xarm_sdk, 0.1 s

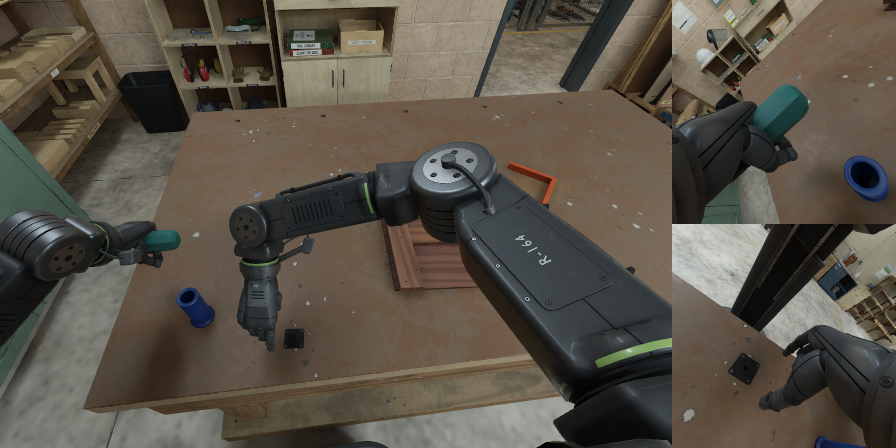R 362 77 55, -1 0 -100, -99 14 1, 43, tips 13 0 105, 13 75 106, 5 37 62, -8 34 56, -18 33 50. L 490 278 125, 0 -9 -100, -99 12 -1, 0, tips 13 -37 98, 18 -21 93, 5 -35 65, -8 -31 63, -19 -31 61. Base. Camera 132 -7 595, 65 -8 -76, -12 -99 0
right.set_servo_cartesian([362.5, 77.5, 55.3, 179.7, 0.0, -98.3])
right.set_gripper_position(458)
right.move_thumb(13.0, -0.4, 104.6)
right.move_index(13.0, 74.6, 106.2)
right.move_middle(5.4, 36.7, 62.4)
right.move_ring(-8.0, 33.8, 56.0)
right.move_little(-18.2, 33.1, 50.4)
left.set_servo_cartesian([490.1, 277.9, 125.3, -179.6, -4.9, -96.8])
left.set_gripper_position(0)
left.move_thumb(12.9, -37.4, 97.7)
left.move_index(18.2, -21.1, 93.3)
left.move_middle(5.0, -34.9, 64.6)
left.move_ring(-8.2, -31.4, 62.7)
left.move_little(-19.3, -30.8, 61.1)
base.move(0.0, 0.0, 0.0)

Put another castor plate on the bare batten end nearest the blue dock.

right.set_servo_cartesian([360.7, 63.6, 46.7, 179.7, -0.1, -108.8])
right.set_gripper_position(335)
right.move_thumb(13.0, 11.6, 104.6)
right.move_index(13.0, 68.6, 105.2)
right.move_middle(5.4, 36.7, 63.1)
right.move_ring(-8.0, 33.8, 56.1)
right.move_little(-17.6, 33.1, 50.1)
left.set_servo_cartesian([490.0, 277.8, 126.7, -179.6, -4.7, -96.8])
left.move_thumb(22.5, -51.5, 92.6)
left.move_index(22.0, -3.4, 74.7)
left.move_middle(5.0, -36.0, 61.4)
left.move_ring(-8.7, -33.9, 55.0)
left.move_little(-18.0, -33.2, 50.2)
base.move(0.0, 0.2, 0.0)
